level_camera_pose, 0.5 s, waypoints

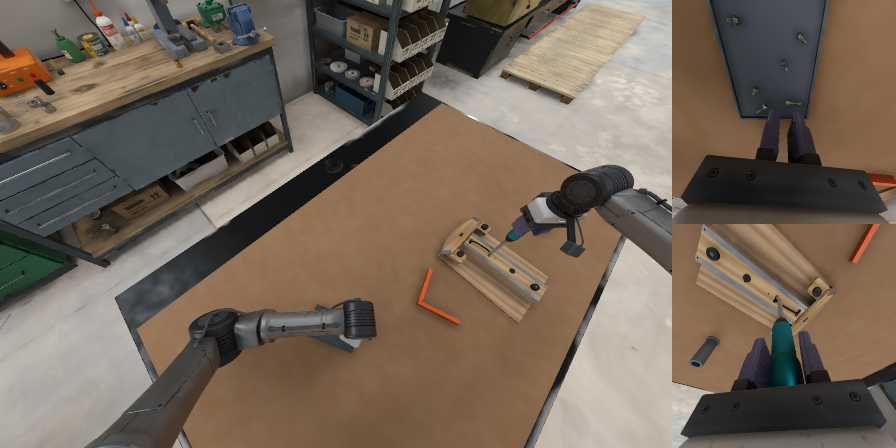R 500 515 286, -1 100 3, -100 -1 0, 36. L 52 718 66, 0 100 0, 48 0 88, 14. Base. Head 0 60. Camera 760, 0 87 50, 100 0 0
R625629322499600503400499500036 L513680266500600500548500588014 B500500500 E500500

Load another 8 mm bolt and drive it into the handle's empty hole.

R625628322499600503400499500000 L513680267
